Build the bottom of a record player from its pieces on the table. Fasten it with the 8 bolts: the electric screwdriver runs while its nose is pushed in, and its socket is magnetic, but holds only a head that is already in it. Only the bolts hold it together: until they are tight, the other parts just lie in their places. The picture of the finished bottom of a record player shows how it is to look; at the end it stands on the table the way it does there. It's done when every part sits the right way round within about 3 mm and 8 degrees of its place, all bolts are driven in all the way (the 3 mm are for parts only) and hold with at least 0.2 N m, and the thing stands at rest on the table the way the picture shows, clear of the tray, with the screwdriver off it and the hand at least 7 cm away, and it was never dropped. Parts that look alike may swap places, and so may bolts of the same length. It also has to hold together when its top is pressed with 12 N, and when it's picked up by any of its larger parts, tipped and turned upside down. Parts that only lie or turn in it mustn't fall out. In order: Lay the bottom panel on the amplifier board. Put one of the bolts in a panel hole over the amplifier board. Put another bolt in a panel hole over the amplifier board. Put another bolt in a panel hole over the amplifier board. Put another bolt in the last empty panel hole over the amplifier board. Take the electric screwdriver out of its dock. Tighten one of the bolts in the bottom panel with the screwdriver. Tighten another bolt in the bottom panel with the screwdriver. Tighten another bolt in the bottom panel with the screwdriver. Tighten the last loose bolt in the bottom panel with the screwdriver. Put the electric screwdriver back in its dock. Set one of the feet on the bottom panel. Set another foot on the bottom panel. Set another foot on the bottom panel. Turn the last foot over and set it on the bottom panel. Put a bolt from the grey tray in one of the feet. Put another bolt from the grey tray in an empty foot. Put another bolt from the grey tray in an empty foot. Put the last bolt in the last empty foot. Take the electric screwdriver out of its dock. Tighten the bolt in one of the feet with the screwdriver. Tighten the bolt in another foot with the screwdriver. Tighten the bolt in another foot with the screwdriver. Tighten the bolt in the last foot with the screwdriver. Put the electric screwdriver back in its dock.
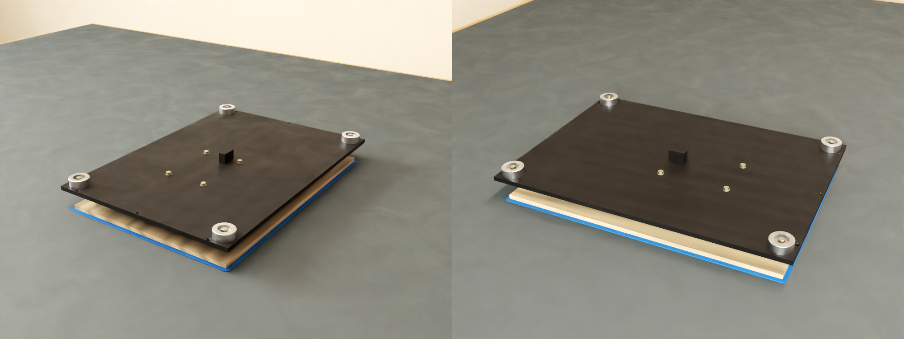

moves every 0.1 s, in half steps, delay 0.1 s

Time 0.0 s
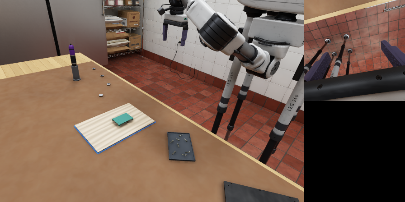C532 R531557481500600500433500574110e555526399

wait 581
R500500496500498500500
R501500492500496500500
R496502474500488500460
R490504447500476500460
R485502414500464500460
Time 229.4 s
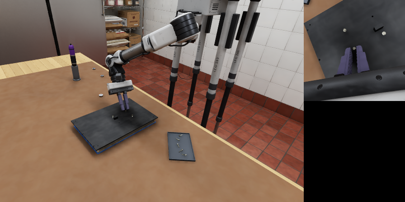C532 R478623426528580447411500454011e533530427

hold
hold
hold
hold
hold
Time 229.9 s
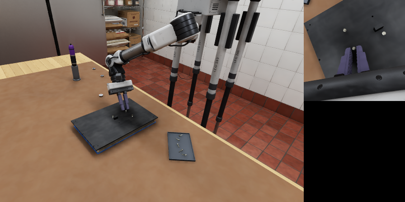C532 R478623426528580447411500454011e533530427

hold
hold
hold
hold
hold
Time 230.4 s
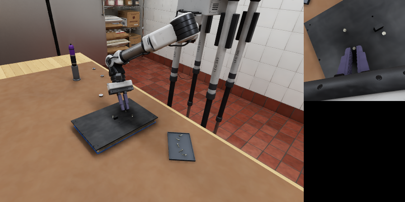C532 R478623426528580447411500454011e533530427

hold
hold
hold
hold
hold
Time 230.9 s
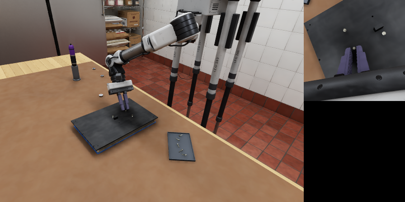C532 R478623426528580447411500454011e533530427

hold
hold
hold
hold
hold
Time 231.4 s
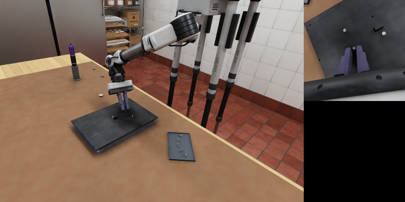C532 R478623426528580447411500454011e533530427

hold
hold
hold
hold
hold
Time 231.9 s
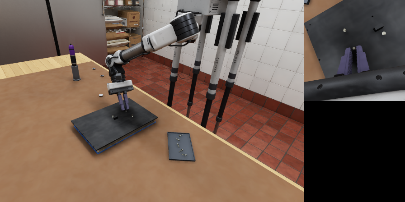C532 R478623426528580447411500454011e533530427

hold
hold
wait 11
R500498502
R500490500
R502480498500498500500
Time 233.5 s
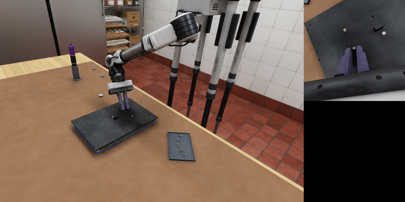C532 R478623426528580447411500454011e533530427

R511466491506490502500
R522458480512482505500
R537466465517468511500
R550484454523458516500
R561496447526450522500
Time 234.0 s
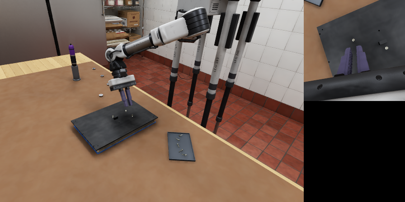C532 R484615421531586460420500440011e543525427

R567498443526446526500
R569498442522444528500
R567500443520446530500
R565502443517446534500
R567500441513446535500
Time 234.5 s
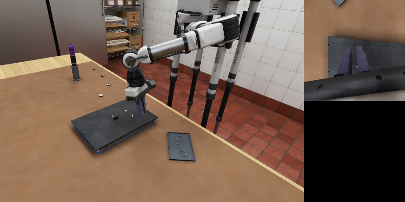C532 R501615406519598492458501409011e571529427

R567500441509446535500e608536531
R565500441507446535500
R563502441503446536500
R561500441499446536500
R563500443495446536500
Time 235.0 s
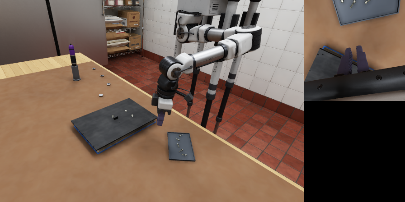C532 R518615391488599500506500400011e599537436

R565500441491444535500
R565502445489446535500
R558506449485450531500
R548522456486458525500
R537538465488468519500
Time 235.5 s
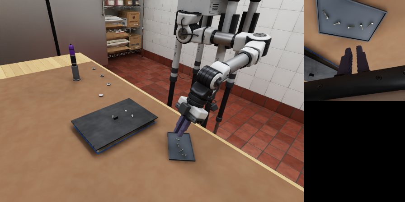C532 R534615377464591479551500414011e618546450

R524554478493480511500
R511556489496490504500
R504544498
R502526500
R502512500
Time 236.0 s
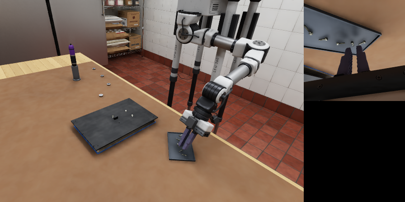C532 R538627373461587470562500421011e622555455

hold
hold
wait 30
R500502502
R500504502500502502500
R500510502
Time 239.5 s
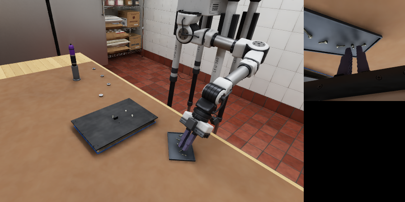C532 R538628373461587470561500421011e622556455

R502514500498502500500
R502514502
R502510502
hold
hold
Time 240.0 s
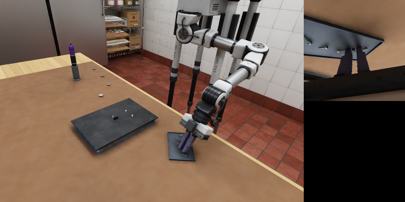C532 R539631374460587469560500420011e622558455

R500502500500500500495
hold
hold
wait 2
R500494500
R500484500502500500497
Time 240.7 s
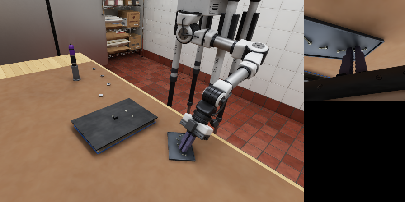C532 R539631374460586469560500420006e623558455

R498478498
R498478498500500500506
R498484498
R500504500500500500500
hold
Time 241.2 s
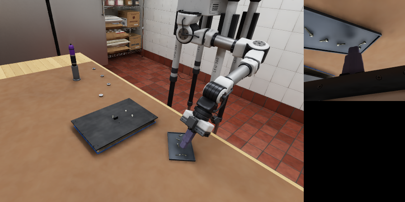C532 R538626373460587470560500420000e623555455

hold
hold
hold
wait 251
R502498500500500500510
R502492500
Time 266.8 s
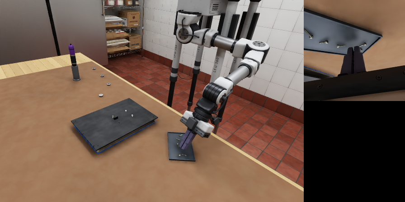C532 R538628373460587470560500420002e623556455

R502480504502500498500
R501462508507500493500
R501450516511500485500
R502448528518500473500
R501458542527498462500
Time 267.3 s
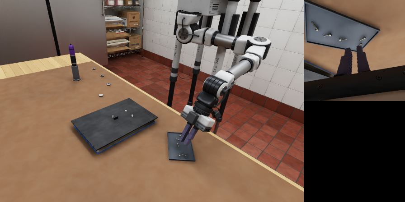C532 R539621375465590474560500420012e622550454

R498474550534498455500
R498490554536500453500
R500502554536500453500
R500514548532500456500
R501532536525500466500
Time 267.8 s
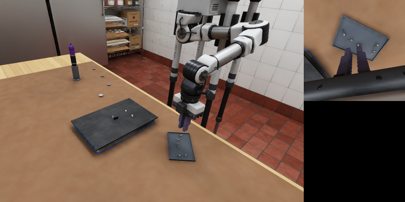C532 R539615388501600501561500421012e607533442

R500550524518500475500
R501556512511500487500
R501552506504500494500
R502534502
R500518500
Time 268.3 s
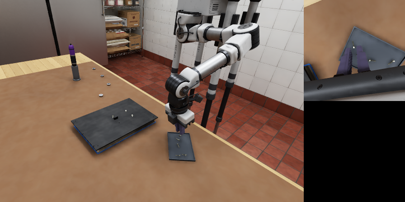C532 R539626393520597515561500421012e596537434

hold
hold
R500500500
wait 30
R500502500
R500504500500498500500
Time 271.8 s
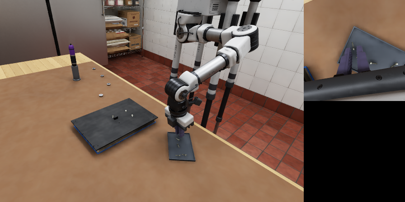C532 R539629393520597515561500421012e595538434

R502508500
R500514500500498500500
R500514500
R498510502
R498506502
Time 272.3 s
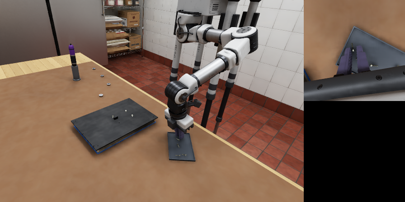C532 R539631393519597515562500422012e595539434

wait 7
R500502500500500500494
hold
hold
hold
hold
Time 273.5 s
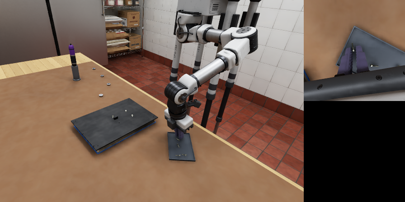C532 R539631394520597515562500422007e595539434

hold
R500500500
R500492500500500500497
R502484500
R502478500
R502480500
hold
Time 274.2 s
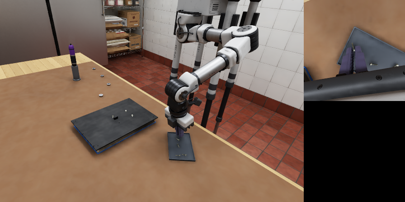C532 R539629394520597515562500422006e596538434

hold
hold
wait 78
R496494500498502502500
R492484501496504504500
R478464504491514511500
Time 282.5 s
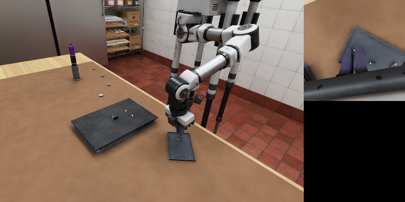C532 R539627394519597515562500421006e596537434

R461446507486526519500
R445446511482536529500
R437460515481542537500
R430478516483546541500
R428492516482548543500
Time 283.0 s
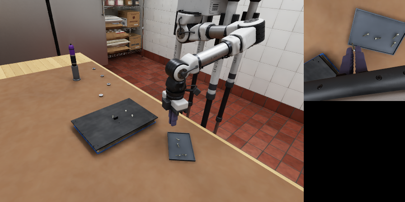C532 R528616396501600499541499409006e603532439

R427500514486548545500
R427500512492548548500
R427500510496548548500
R427500512500548548500e507606507
R423500512504548547500
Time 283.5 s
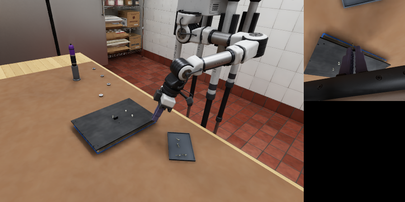C532 R509615399460592496500496400006e611548444

R423500512508546547500
R425500512512546545500
R427500510516546546500
R429500510521546542500
R429502512523546540500
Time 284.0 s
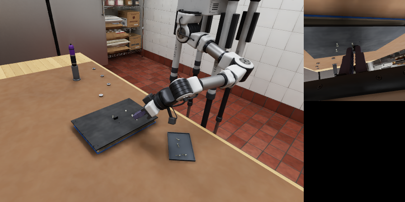C532 R490614401431567527460495408006e602574441

R437500511521540534500
R447502510520532526500
R465510505515520515500
R482522502507510507500
R494526500
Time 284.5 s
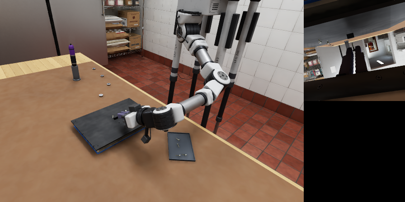C532 R475615404430540559434496425006e578586435

R498522500
R500512500500500500500
hold
hold
hold
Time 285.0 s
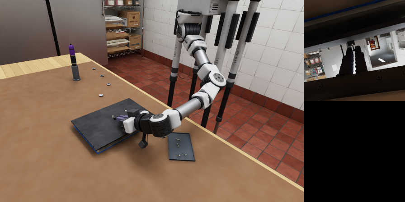C532 R474619404430538561433496425006e576588435

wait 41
R498502500
hold
R496504502
R496506504
R498506504
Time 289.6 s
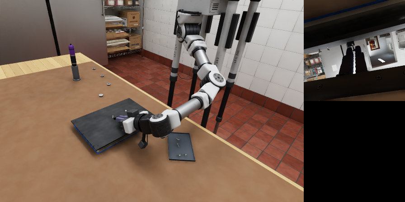C532 R474620404430538560433496425006e575588435

hold
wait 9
R500500498
R500502498
R500506498
hold
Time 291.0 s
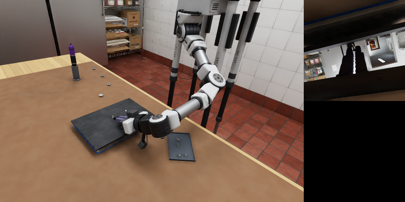C532 R474621404430538560433496425006e575588435

R500506500
hold
R500506498
hold
hold
hold
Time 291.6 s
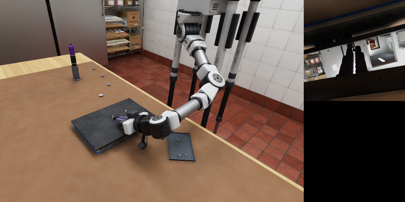C532 R474621404430538561433496426006e575589435

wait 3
R500504498
R502502498
R502500498
R502500500
hold
R502502502
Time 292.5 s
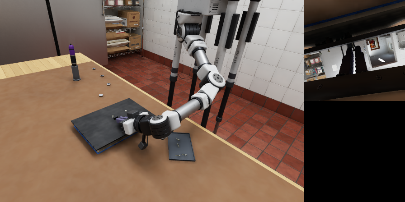C532 R474621403430538561433496425006e575589435

R500504502
R500506502
hold
hold
hold
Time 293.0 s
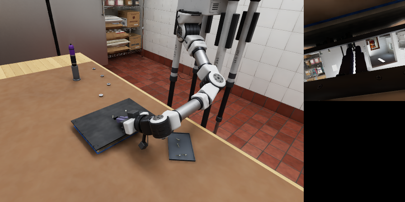C532 R474621404430538560434496425006e575589435

hold
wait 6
R498502502
R498500502
R498500502
hold
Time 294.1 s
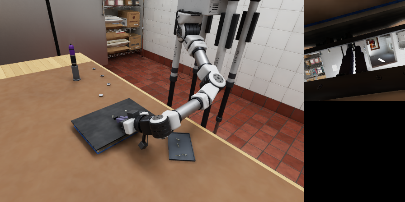C532 R474621404430538560433496425006e575589435

hold
R500502498
R500504498
hold
R500502500
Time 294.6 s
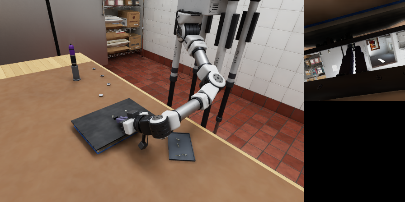C532 R474621404430538560433496425006e575589435

hold
hold
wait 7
R500504500
R500506500
R500506500
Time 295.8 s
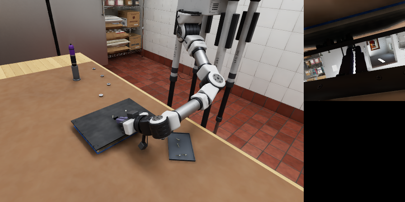C532 R474622404430538560433496425006e575589435

R500504500500500500505
hold
hold
hold
hold
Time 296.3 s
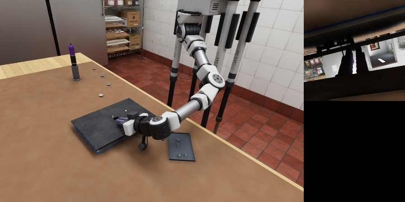C532 R474623404430538560433496425011e575589435

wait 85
R500498500
R500490502
R500478506500500500540
R489458515496500498540
R475438530493502493540
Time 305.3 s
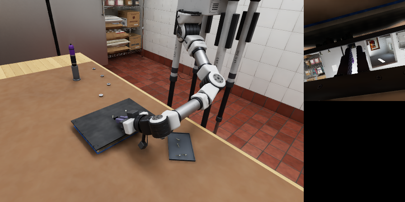C532 R474620404430538560433496425011e576589435

R458430551489502489540
R446432568485502487531
R439432579483502485500
R439428583483502483500
R439428587481502482500
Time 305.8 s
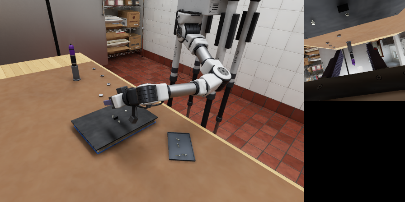C532 R462604418436552557432495427052e578578431

R438430589481502482500e460408469
R436428589481502482500
R434426591483500483500
R432426591483500483500
R432430589481502482500
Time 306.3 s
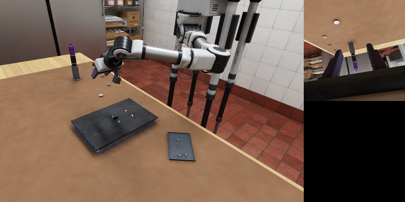C532 R446585441447570548430496429052e566554424

R436434589481502482500
R440444591482502480500
R440464589482502480500
R434484589483502483500
R433496587483500483500
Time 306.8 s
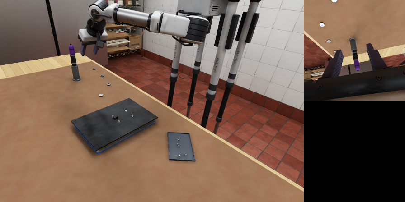C532 R429570465462585535428497431052e540529426

R435500587481500482500
R438500589481500482500e382468562
R438500593481500482500e380488568
R438502595482500480500
R438504595482502480500
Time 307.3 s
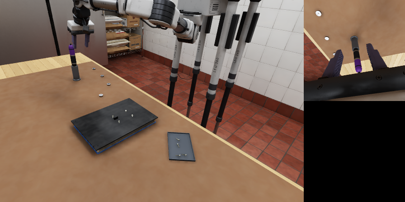C532 R412570487477595521427498431052e509519441

R438504593481502482500
R436502591481500482500
R435504583483500485500
R440506571485500485500
R456506551489500489500
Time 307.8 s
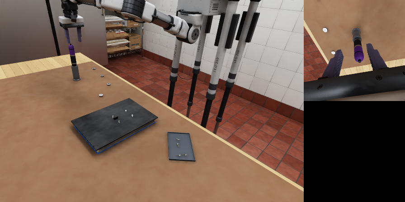C532 R395571511495600506426500432052e480519470

R471508532493500493500
R485526513496500498500
R492546503498500500500
R496562498
R498568496
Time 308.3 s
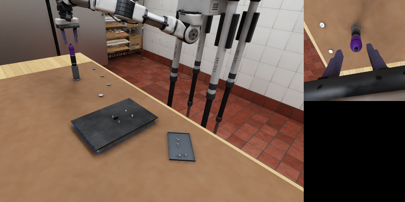C532 R388576519501600500427501432052e471524486

R498568496
R498562498
R500544500
R500524500
hold
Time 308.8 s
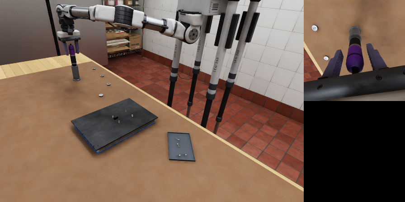C532 R388592518501600500427501432052e470531483

R500502500
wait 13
R500502500
R498504500
R498508502
R498508502
